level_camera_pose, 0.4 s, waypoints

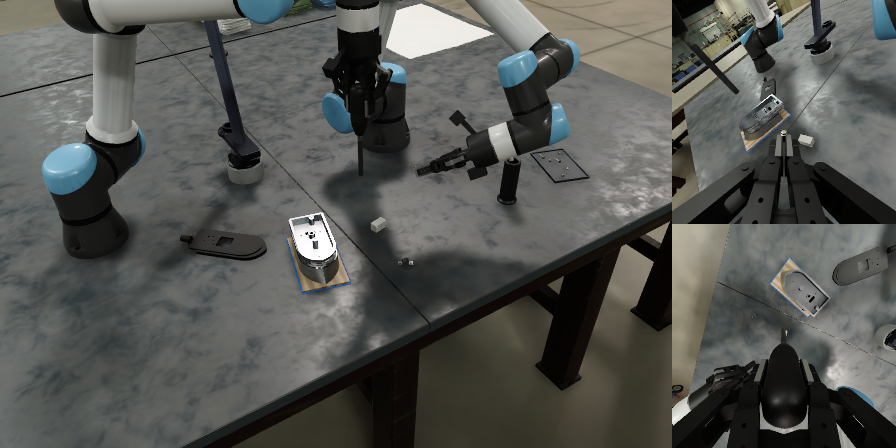R 20 501 1011, -1 100 0, -81 -1 58, 35. L 163 689 1053, -91 41 9, 28 42 86, 2. Camera 865, -3 62 78, 100 5 0
R505625503499600500419499558035 L541672513409541509528542586002

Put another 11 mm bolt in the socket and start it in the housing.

R505628503499600501419499558000 L523683505403522509511509599000
